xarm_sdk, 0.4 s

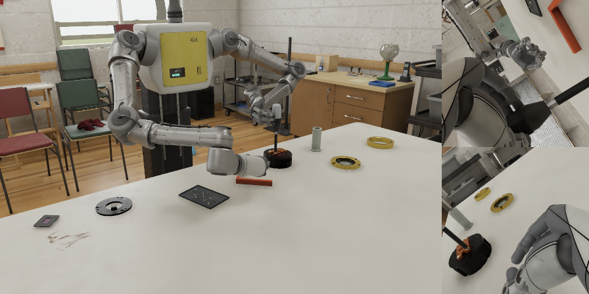R 584 0 92, -73 53 -43, 63 77 -10, 0, tips 18 39 122, 19 63 124, 7 47 80, -11 44 71. L 484 184 196, 98 17 -12, -17 98 5, 27, tips 15 -27 134, 25 -71 135, 6 -71 135, -11 -70 132. Base. Camera 1480 -739 583, -78 52 -35, 56 83 -2
right.set_servo_cartesian([584.1, -0.3, 92.0, -166.8, -63.6, 129.1])
right.set_gripper_position(0)
right.move_thumb(17.8, 39.3, 121.9)
right.move_index(19.0, 62.6, 123.5)
right.move_middle(7.0, 46.9, 79.9)
right.move_ring(-10.5, 43.6, 71.2)
left.set_servo_cartesian([483.9, 183.7, 195.8, 156.2, 82.7, 166.1])
left.set_gripper_position(224)
left.move_thumb(14.8, -27.3, 133.9)
left.move_index(24.8, -70.9, 135.1)
left.move_middle(6.3, -70.8, 135.0)
left.move_ring(-11.2, -70.0, 131.6)
base.move(0.0, 0.0, 0.0)

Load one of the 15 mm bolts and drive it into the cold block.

right.set_servo_cartesian([584.5, 0.1, 91.8, -166.7, -63.6, 129.0])
right.move_thumb(18.0, 39.2, 121.9)
right.move_index(18.9, 62.3, 123.4)
right.move_middle(6.9, 47.0, 80.2)
right.move_ring(-10.5, 42.9, 71.0)
left.set_servo_cartesian([484.8, 184.4, 192.5, 157.0, 82.6, 166.9])
left.set_gripper_position(103)
left.move_thumb(16.8, -58.4, 123.9)
left.move_index(23.3, -55.9, 130.3)
left.move_middle(6.3, -62.6, 131.8)
left.move_ring(-11.2, -64.2, 129.8)
base.move(0.0, 0.2, 0.0)
